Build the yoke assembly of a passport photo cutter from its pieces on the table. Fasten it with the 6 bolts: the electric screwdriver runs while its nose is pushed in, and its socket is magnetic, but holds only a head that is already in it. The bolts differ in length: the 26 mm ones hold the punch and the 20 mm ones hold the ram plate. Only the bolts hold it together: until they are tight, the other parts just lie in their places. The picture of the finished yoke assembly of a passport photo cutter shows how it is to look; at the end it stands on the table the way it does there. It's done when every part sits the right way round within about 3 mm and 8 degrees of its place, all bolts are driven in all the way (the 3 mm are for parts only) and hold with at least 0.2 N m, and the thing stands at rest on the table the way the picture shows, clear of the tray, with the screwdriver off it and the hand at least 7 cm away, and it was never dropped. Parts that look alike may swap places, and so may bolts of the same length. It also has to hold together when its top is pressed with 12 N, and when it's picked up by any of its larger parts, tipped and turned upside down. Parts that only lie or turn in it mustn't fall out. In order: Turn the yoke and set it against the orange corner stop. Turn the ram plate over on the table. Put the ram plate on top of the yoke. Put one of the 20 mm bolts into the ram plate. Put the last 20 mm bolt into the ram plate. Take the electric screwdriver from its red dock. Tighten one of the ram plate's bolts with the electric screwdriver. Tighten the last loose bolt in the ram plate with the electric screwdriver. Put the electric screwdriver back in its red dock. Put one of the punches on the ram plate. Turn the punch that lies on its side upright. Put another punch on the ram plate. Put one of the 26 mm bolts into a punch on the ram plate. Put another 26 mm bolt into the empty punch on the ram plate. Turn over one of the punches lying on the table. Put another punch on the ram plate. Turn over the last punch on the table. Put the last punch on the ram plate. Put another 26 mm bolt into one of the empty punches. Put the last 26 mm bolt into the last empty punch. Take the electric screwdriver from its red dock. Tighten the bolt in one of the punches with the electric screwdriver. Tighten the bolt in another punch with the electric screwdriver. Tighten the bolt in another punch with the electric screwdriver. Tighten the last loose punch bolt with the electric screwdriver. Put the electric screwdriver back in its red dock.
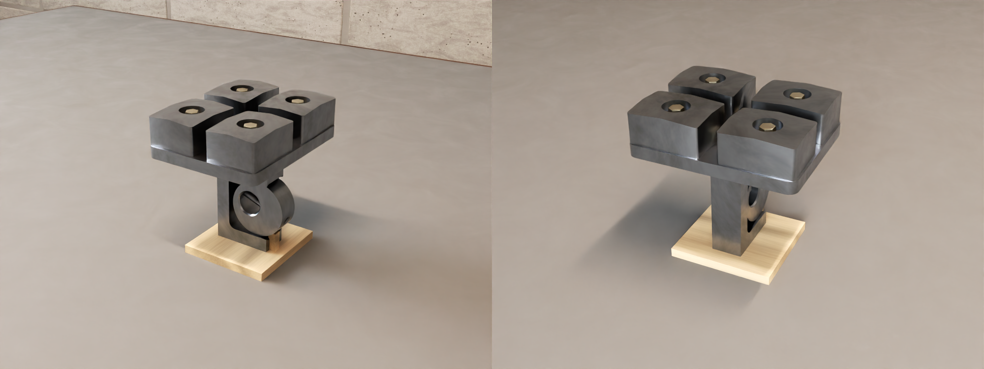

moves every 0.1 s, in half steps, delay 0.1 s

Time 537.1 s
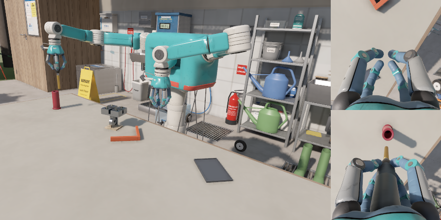C518 R351558584501600499590500543024t500482622i519500623m500519622r481500623e392515643 L498576492500600500462500593017t500515623i515500623m500485623r485500623e565504471

R590494449 Le502506501
R587482448r543500459
R589486448
R590496451
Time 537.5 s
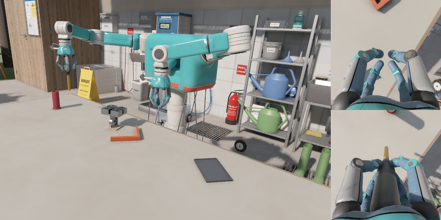C518 R370556573500600500590500543024t500482622i519500622m500519622r481500623e392514641 L497575492499600500462500593017t500515623i515500623m500485623r485500623e565504472

R588492450
R588490450
R588490450
R588494450
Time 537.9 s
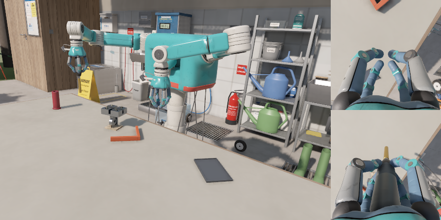C518 R389556563501600500590499543024t500482622i519500622m500519622r481500623e393515634 L497576492500600500462500593017t500515623i515500623m500485623r485500623e565504472

R590496451
R590494451
R590494449
R589496448
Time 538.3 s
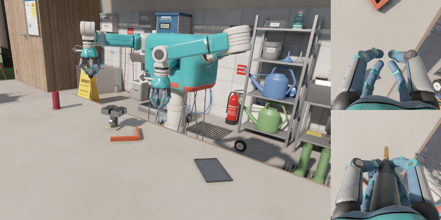C518 R408556552501600500590499543024t500482622i519500622m500519622r481500623e397516622 L497576492500600500462500593017t500515623i515500623m500485623r485500623e565504472

R588492450
R587490452
R580494458
R567502466e532496457
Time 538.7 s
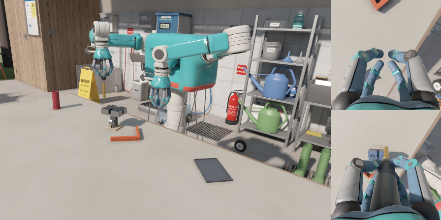C518 R427555541501600501590499543024t500482622i519500622m500519622r481500623e405516608 L497576492500600500462500593017t500515623i515500623m500485623r485500623e565504472

R538514478
R516524493
R504518501
hold
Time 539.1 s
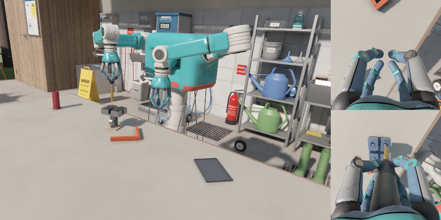C518 R436559536501600501590499543024t500482622i519500622m500519622r481500623e409517602 L498576492500600500462500593017t500515623i515500623m500485623r485500623e565504471

hold
hold
hold
hold
hold
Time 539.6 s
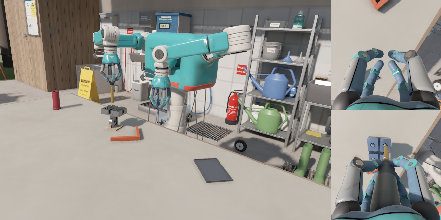C518 R436560536501600500590499543024t500482622i519500622m500519622r481500623e409517602 L497576492500600500462500593017t500515623i515500623m500485623r485500623e565504472

R501494503m500460466
hold
hold
hold
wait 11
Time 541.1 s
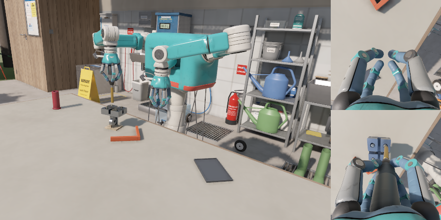C518 R436560536501600500590499543024t500482622i519500622m500519622r481500623e409517602 L498576492500600500462500593017t500515623i515500623m500485623r485500623e565504471

hold
Ri457501462
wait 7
R502496501
R503500499
R503504497
R501506498
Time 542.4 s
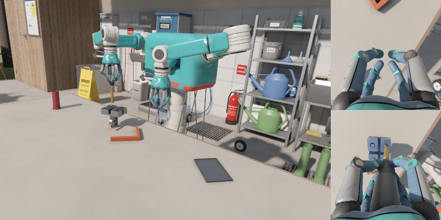C518 R436560536501600500590499543024t500482622i519500622m500519622r481500623e409517602 L498576492500600500462500593017t500515623i515500623m500485623r485500623e565504471

R500506500r543501458
R500506500r543501458
R502504501
R501504503
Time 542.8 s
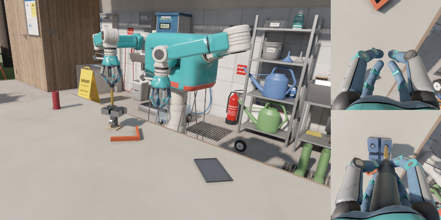C518 R436562535501600500590499543024t500482622i519500622m500519622r481500623e410519601 L498576492500600500462500593017t500515623i515500623m500485623r485500623e565504471

R501506503i457501462r543501459
R499508502i457501462r543501459
R502510501i457501462r543501459
R502510501i457501462r543501459
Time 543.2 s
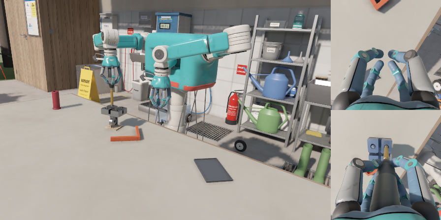C518 R436563535501600500590499543024t500482622i519500622m500519622r482500623e409519602 L498576492500600500462500593017t500515623i515500623m500485623r485500623e565504471

R501510503i457501462r543501459
R501512503i457501462r543501459
R501514503i457501462r543501459
R501510503i457501462r543501459
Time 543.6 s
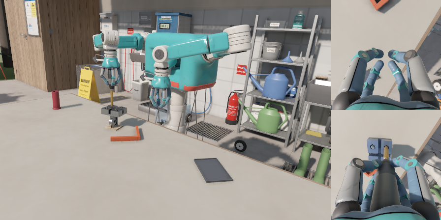C518 R436564535500600500590499543024t500482622i519500622m500519622r482500623e410520602 L498576492500600500462500593017t500515623i515500623m500485623r485500623e565504471

R501510503i457501462r543501459
R501514503i457501462r543501459
R501516503i457501462m500460467r543501459
R502516501i457501462r543501459
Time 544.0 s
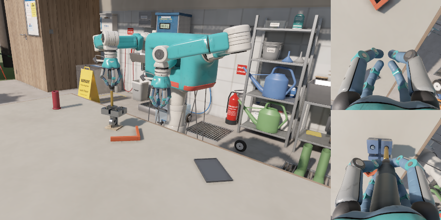C518 R436565535500600500590500543024t500482622i519500622m500519622r482500623e409520602 L498575492500600500462500593017t500515623i515500623m500485623r485500623e565504471

R500518500i457501462r543501459
Rm500459464r543500460
hold
hold
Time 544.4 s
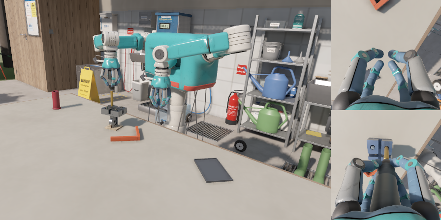C518 R436565535500600500590500543024t500482622i519500622m500519622r482500623e410520602 L498575492500600500462500593017t500515623i515500623m500485623r485500623e565504471

hold
R501518503
hold
hold
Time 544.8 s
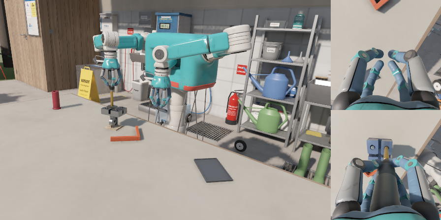C518 R436565535500600500590500543024t500482622i519500622m500519622r482500623e410521602 L498575492500600500462500593017t500515623i515500623m500485623r485500623e565504471

R499518502
hold
hold
R500518500
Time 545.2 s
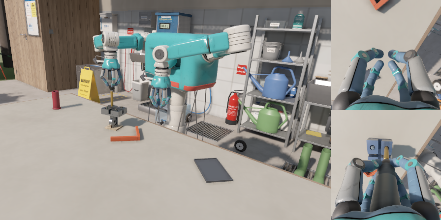C518 R436566535500600500590500543024t500482622i519500622m500519622r482500623e409521602 L498575492500600500462500593017t500515623i515500623m500485623r485500623e565504471

hold
R501518503r543500461
R501518503i457500461
hold
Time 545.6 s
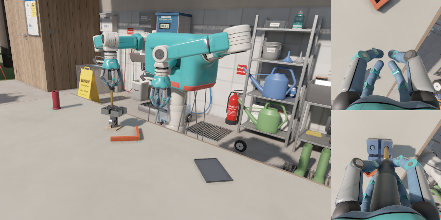C518 R436566535500600500590500543024t500482622i519500622m500519622r482500623e410521602 L498575492500600500462500593017t500515623i515500623m500485623r485500623e565504471

hold
R500518500
hold
R501518503
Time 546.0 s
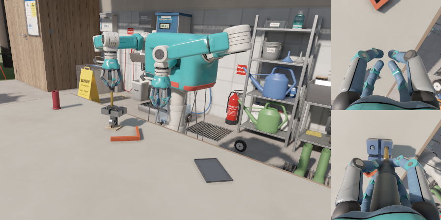C518 R436566535500600500590500543024t500482622i519500622m500519622r482500623e409521602 L498575492500600500462500593017t500515623i515500623m500485623r485500623e565504471

hold
hold
hold
hold
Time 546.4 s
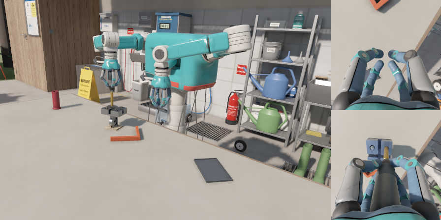C518 R436566535500600500590500544024t500482622i519500622m500519622r482500623e409521602 L498575492500600500462500593017t500515623i515500623m500485623r485500623e565504471

hold
hold
hold
R499508502
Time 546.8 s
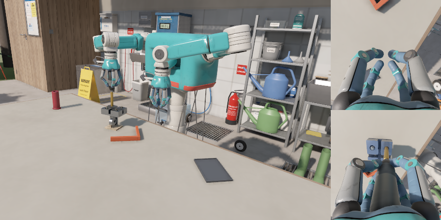C518 R436566535500600500590500543024t500482622i519500622m500519622r482500623e409521602 L498575492500600500462500593017t500515623i515500623m500485623r485500623e565504471

R499492502
R500474500
R499458497
R495456481r543500460
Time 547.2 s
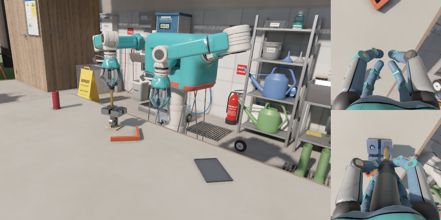C518 R436565535501600501590499543024t500482622i519500622m500519622r481500623e409520602 L497576492500600500462500593017t500515623i515500623m500485623r485500623e565504471

R485474460
R481494454
R484500464
R493498480
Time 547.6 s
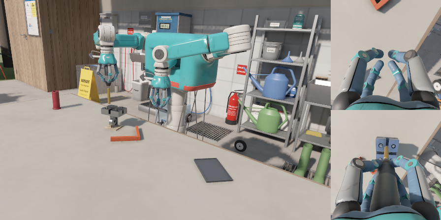C518 R433560528501600501590499543024t500482622i519500622m500519622r481500623e414516597 L498576492500600500462500593017t500515623i515500623m500485623r485500623e565504472

R498496493
hold
hold
hold
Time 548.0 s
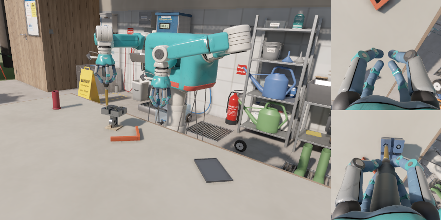C518 R432560525501600500590499543024t500482622i519500622m500519622r481500623e416516595 L498575492500600500462500593017t500515623i515500623m500485623r485500623e565504472

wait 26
R502498501
R503502499
R503504499
R502504501
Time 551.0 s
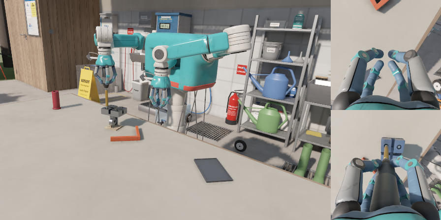C518 R432561525501600500590499543024t500482622i519500622m500519622r481500623e416517595 L498575492500600500462500593017t500515623i515500623m500485623r485500623e565504472

R502504501
R502504501
R502504501
R501508503
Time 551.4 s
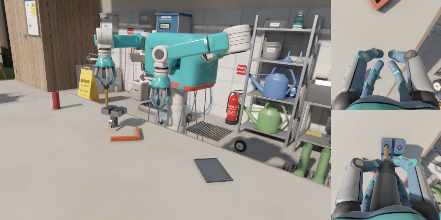C518 R432562525501600500590499543024t500482622i519500622m500519622r481500623e416517595 L498575492500600500462500593017t500515623i515500623m500485623r485500623e565504472

R501510503
R501510503
R502510501
R503510503
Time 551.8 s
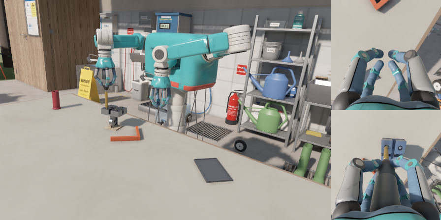C518 R432563525500600500590500543024t500482622i519500622m500519622r481500623e416518595 L498576492500600500462500593017t500515623i515500623m500485623r485500623e565504471

R503512503
R504514501
R502516501
R502518501
